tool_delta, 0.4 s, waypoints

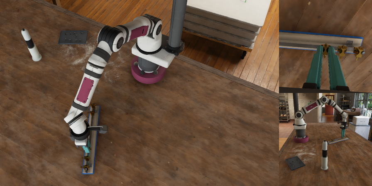R -215 1042 427, 0 100 -1, -1 -1 -100, 11. Camera 1848, -1 84 55, 100 1 0

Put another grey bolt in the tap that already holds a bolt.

R501500503495501500489
